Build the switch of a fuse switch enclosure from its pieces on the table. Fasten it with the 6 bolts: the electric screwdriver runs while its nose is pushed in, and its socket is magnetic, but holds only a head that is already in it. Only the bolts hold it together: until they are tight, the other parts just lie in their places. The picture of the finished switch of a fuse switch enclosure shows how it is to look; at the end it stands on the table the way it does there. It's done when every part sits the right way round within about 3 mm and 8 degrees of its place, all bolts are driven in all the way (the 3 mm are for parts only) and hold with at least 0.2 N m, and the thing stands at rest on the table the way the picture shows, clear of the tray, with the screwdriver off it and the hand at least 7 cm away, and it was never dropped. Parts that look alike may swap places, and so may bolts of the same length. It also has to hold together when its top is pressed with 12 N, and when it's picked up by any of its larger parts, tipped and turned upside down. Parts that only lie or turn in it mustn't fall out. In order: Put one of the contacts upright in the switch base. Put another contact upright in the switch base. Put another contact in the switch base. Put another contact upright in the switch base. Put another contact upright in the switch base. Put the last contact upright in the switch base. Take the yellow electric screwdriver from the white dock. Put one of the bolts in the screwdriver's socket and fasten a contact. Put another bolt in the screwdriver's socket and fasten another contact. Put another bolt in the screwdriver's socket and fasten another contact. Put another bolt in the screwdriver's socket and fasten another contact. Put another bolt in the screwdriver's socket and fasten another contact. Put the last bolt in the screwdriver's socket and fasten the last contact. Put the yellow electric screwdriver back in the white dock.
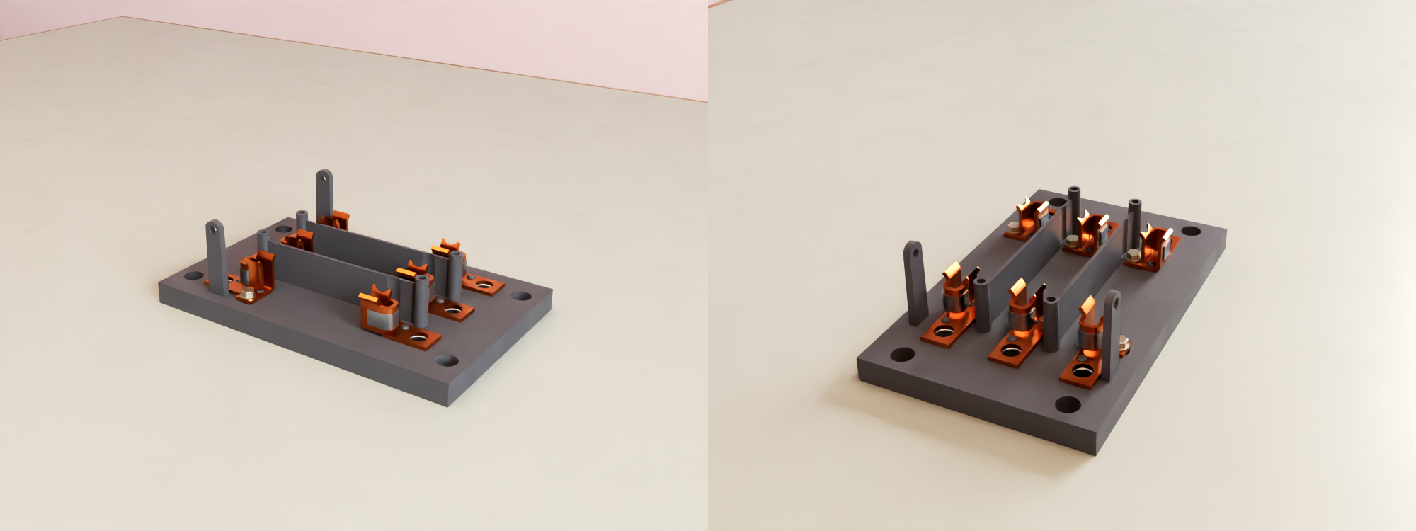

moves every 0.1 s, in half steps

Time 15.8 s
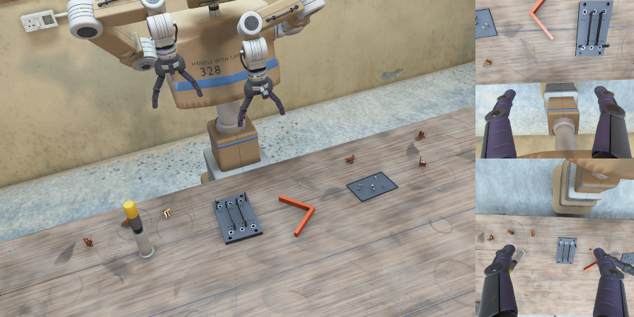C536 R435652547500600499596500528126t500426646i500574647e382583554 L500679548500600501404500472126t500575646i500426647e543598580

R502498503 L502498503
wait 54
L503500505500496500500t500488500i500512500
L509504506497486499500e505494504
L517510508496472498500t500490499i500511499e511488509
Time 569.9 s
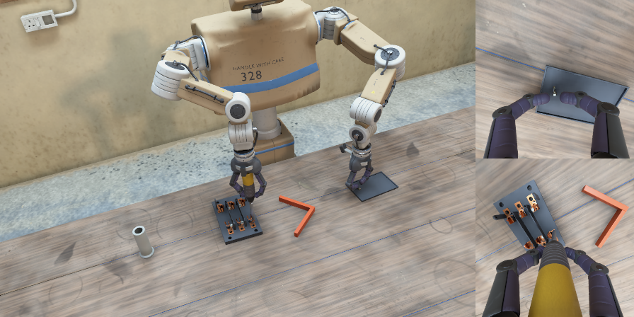C536 R485716497500600497597499477026t500478646i500520645e440620516 L578745525501600500579499562014t500515630i500485631e606650563

hold
hold
hold
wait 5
R497510502
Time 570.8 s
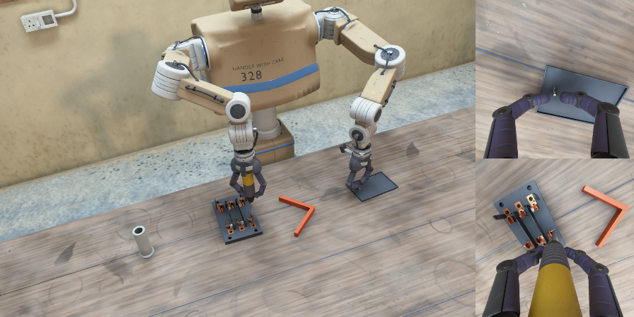C536 R485716497500600498597500477026t500478646i500520645e440620516 L578745525501600500579499562014t500515630i500485631e606650563

R498426501500480500500e496448515
R502320499500456500500
R504320502499460498500t500523490i500468485
R503402508
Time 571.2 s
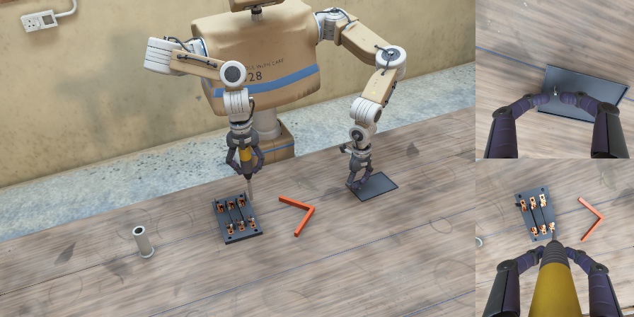C536 R486691496501600497600499497026t500478646i500521646e438604521 L578744525501600500579499562014t500515630i500485631e606650563

R499480506
hold
hold
hold
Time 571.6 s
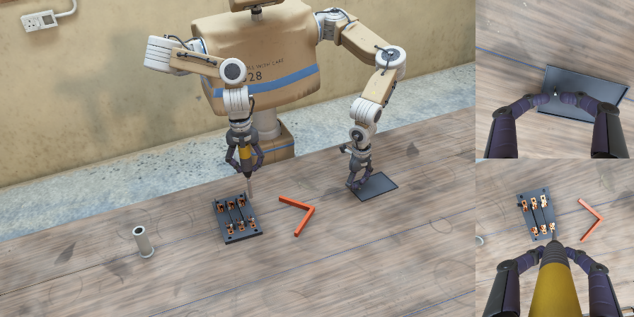C536 R486689496501600498600499499026t500478646i500521646e438603522 L578745525501600500579499562014t500515630i500485631e606650563

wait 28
Ri500468484
hold
hold
hold
hold
hold
hold
hold
hold
hold
hold
hold
hold
hold
hold
hold
hold
hold
hold
Rt500522491
hold
hold
hold
hold
hold
hold
hold
hold
hold
hold
hold
hold
hold
hold
hold
hold
hold
hold
hold
hold
hold
hold
hold
hold
hold
R500496507501502497500
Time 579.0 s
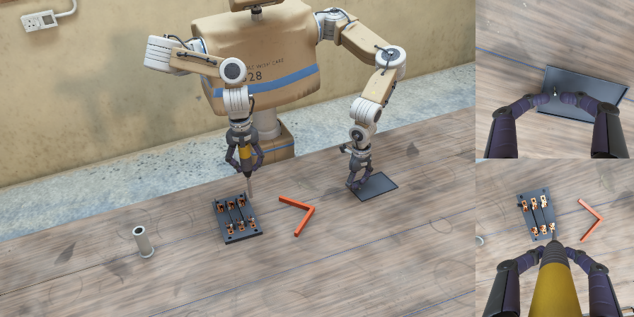C536 R486689496501600498600499499026t500478646i500521646e438603522 L578745525501600500579499562014t500515630i500485631e606650563

R500498517502508492500e481502501
R500504532502516484500
R500512546505526475500
R503518561510538464500
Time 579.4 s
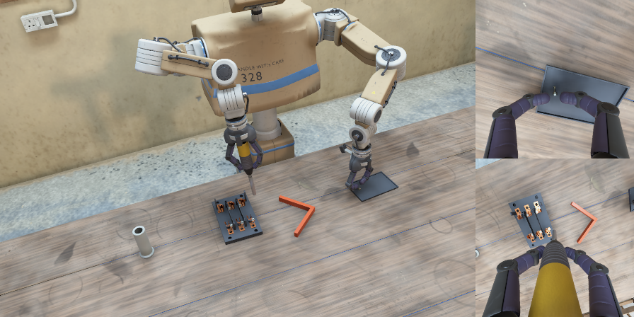C536 R486691502511599499599489488026t500478646i500521646e429605522 L578745525501600500579499562014t500515630i500485631e606651563

R506528570516548456500
R510536573522554451500
R515544569531554450500e398588513
R518546563536552454500
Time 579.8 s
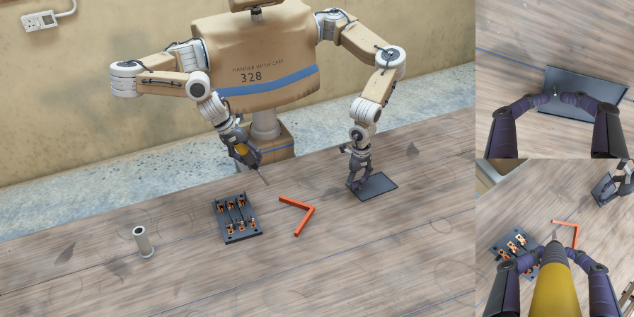C536 R489699516543590503580464451026t500478646i500521646e407620523 L578745525501600500579499562014t500515630i500485631e606650563

R521548556539550457500
R523550552540548459500
R526554553541548458500
R529560558542550455500
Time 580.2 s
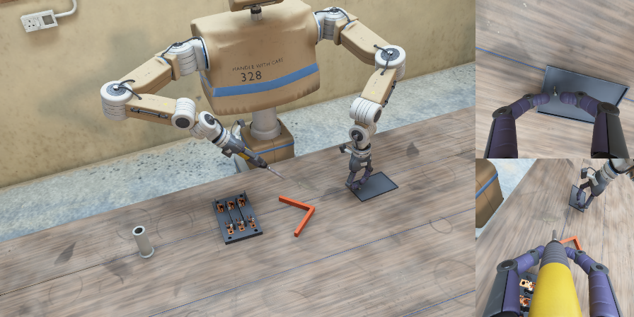C536 R495709527569572506545464418026t500478646i500521646e394640528 L578745525501600500579499562014t500515630i500485631e606650563

R533564560539550457500 L501500504500498500500
R537570562537550455500e495616535 L501504504
R541570561533548456500 L501510504498496501500
R540570560529546457500 L501512504
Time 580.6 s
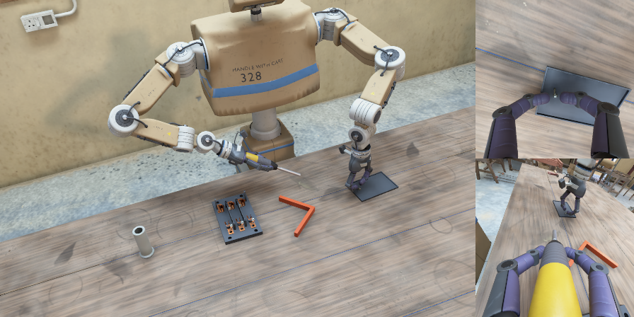C536 R503723539588547496505482402026t500478646i500521646e393663535 L578746525501600500578499563014t500515630i500485631e606652563

R537560555523542463500 L501514504500498500500
R530548548518534469500 L502514503
R525532536512522478500 L502510503
R517518525507514486500
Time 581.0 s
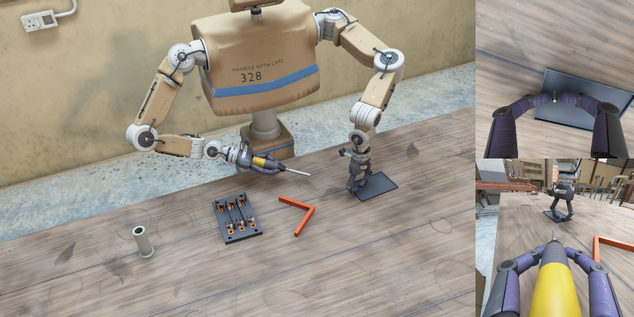C536 R510733547594529479479497402026t500478646i500521646e399685547 L578749525501600500577499564013t500515630i500486630e605653563

R510508515 L499502503
Li500499501
hold
Li500498502
hold
Li500497503
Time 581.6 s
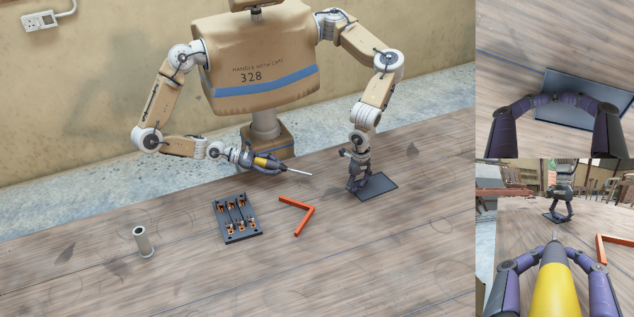C536 R511734549594526477476500403026t500478646i500521646e401688549 L578749525501600500577500564012t500515630i500486630e605653563

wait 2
Ri500467484 Li500496503
Lt500499499i500499501
Lt500497498i500503499
Lt500496498i500505498
hold
Lt500498499
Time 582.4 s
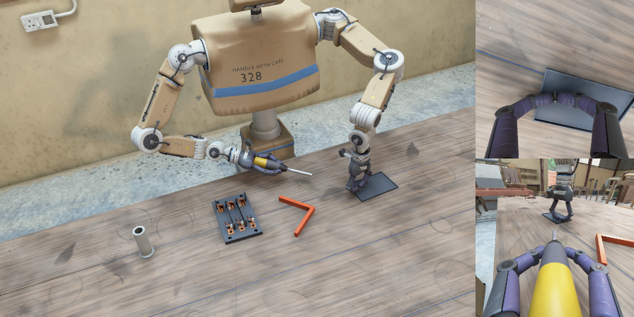C536 R511734549594526477476500403026t500478646i500521646e401688549 L578749525501600500577500564005t500512628i500490628e605654563

Lt500498500i500502500
hold
Lt500498500i500502500
L502498503t500498500i500502500
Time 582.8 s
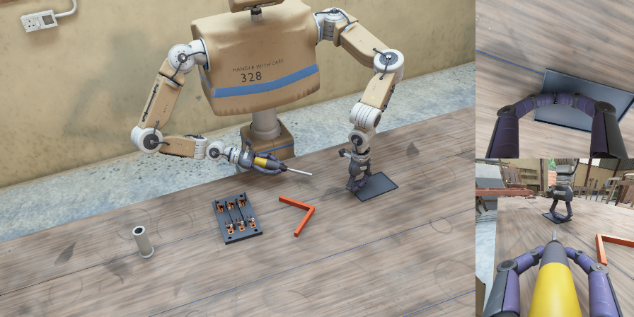C536 R511734549594526477476500403026t500478646i500521646e401688549 L578749525501600500577499564001t500510628i500492628e605654563

L503498505i500502500
L504498507
L504498507i500501500
L504498507t500500501i500500501
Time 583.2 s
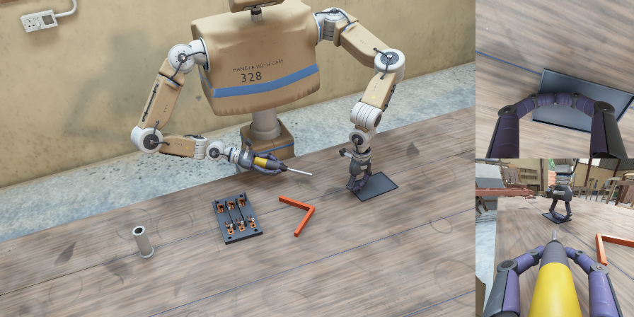C536 R511734549594526477476500403026t500478646i500521646e401688549 L579749526501600500577499564000t500509628i500493628e606654564

hold
Lt500499500i500502500
L502498503t500498499i500503499
hold
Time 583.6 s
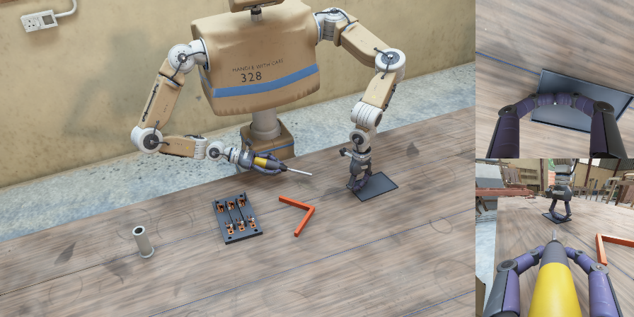C536 R511734549594526477476500403026t500478646i500521646e401688549 L579749526501600500577499564000t500508629i500493629e607654564

Lt500498499i500503499
L499496503i500504498
L499490503
L499482503500504500500t500497499
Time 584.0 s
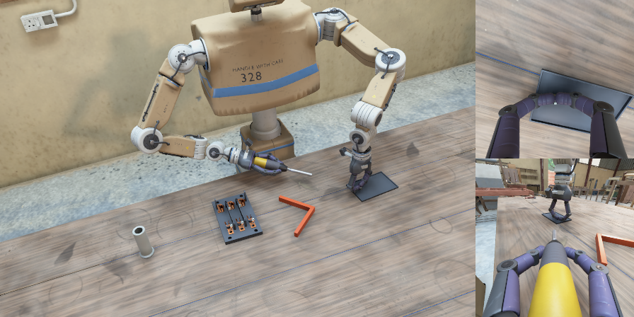C536 R511734549594526477476500403026t500478646i500521646e401688549 L579749527501600500577499564000t500508629i500493629e607653564

L496478505500516500500
L488480508500534500500
L482488512500556500500
L472494516500576500500
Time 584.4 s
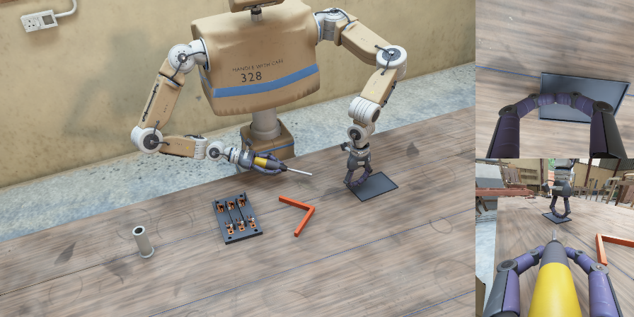C536 R511734549594526477476500403026t500478646i500521646e401688549 L577745528501600500589499545000t500508630i500493629e607651563

L466496518500594500500
L463496517500602500500e481478486
L463496520501604502500
L466496521500604500500
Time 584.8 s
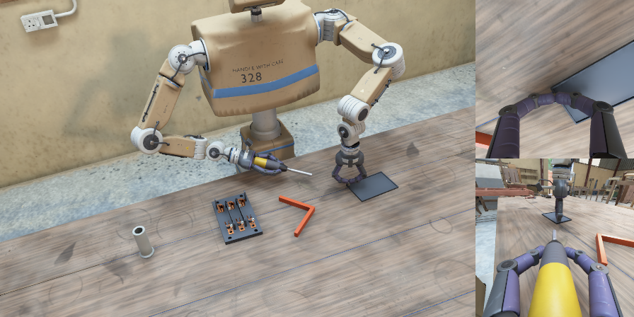C536 R511734549594526477476500403026t500478646i500521646e401688549 L570745531500600499597500476000t500508630i500493629e604647561

L465496519500604500500
L465498519500606500500
L466498518501604502500e469480487
L466498518501604502500
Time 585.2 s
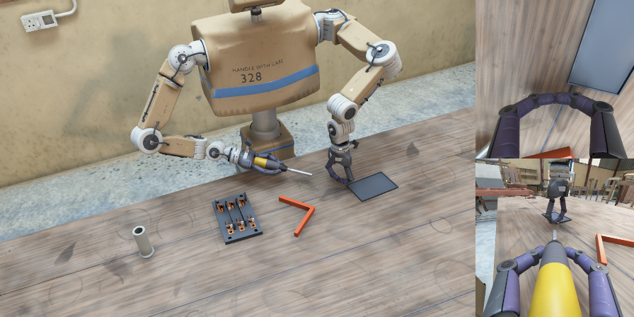C536 R511734549594526477476500403026t500478646i500521646e401688549 L563745534500600499562500421000t500508630i500493629e599643558

L465498519498604501500i500504499
L466500521498596501500
R501496502i500467483 L472502516500578500500
L481510511500554500500t500496498
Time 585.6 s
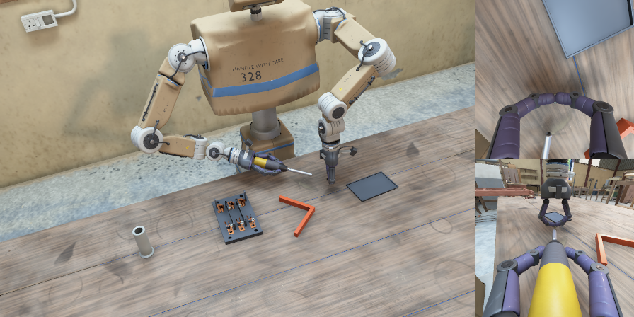C536 R511734549594526477476500403026t500478646i500521646e401687549 L555746538499600500490500400000t500508630i500493630e592641556

L488518508500530500500i500505498
L494520506498512501500
L499516503i500505497e501524502
L501510502500500500500
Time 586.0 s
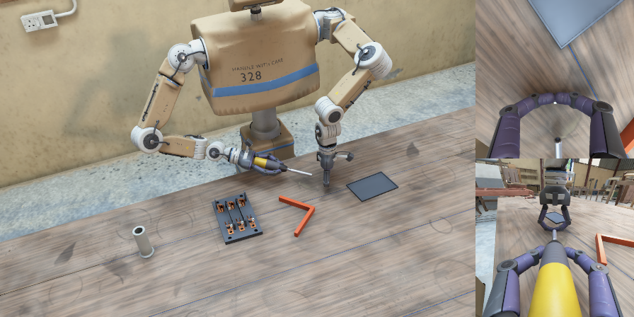C536 R511734549594526477476500403026t500478646i500521646e401688549 L553750538499600500476499403000t500508630i500493630e591644556

L501506502i500506497
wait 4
L502502503
L502500503
hold
Lt500497499
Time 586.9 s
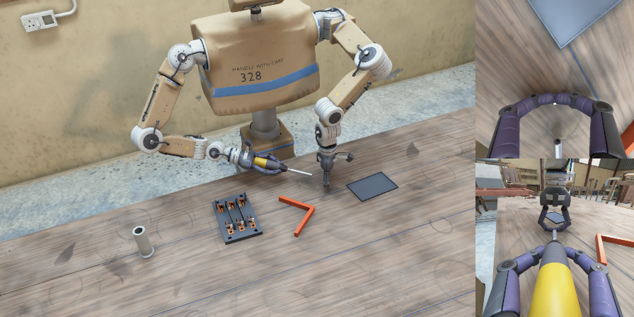C536 R511734549594526477476500403026t500478646i500521646e401688549 L553750538499600500476500403000t500507629i500492630e591644556

hold
Li500506497
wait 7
Li500507496
hold
R504500502494498502500
R511504502483496504500
R520508501465492509500
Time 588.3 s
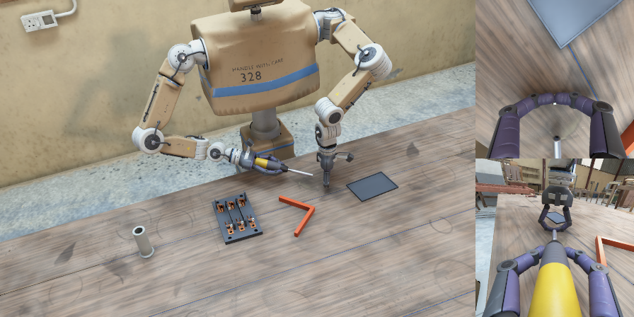C536 R512735549594526477478492403026t500478646i500521646e402688549 L553750538499600500476500403000t500507629i500492630e591644556

R526514499447488514500
R532518498441486516500e539516490
R535520498447488514500
R529514497463492510500
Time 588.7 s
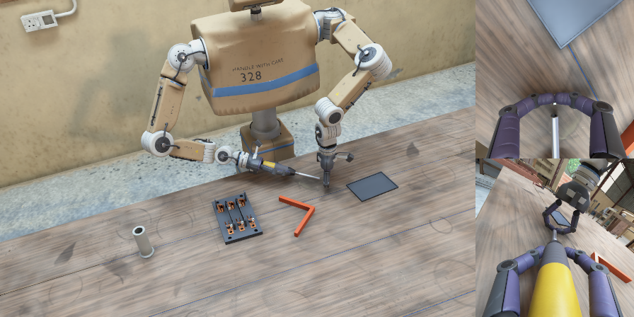C536 R519740548594525475489454412026t500478646i500521646e410692548 L553750538499600500476500403000t500507629i500492630e591644556

R519508499483496507500
R511502498 L501498502t500498500
R504498499
hold
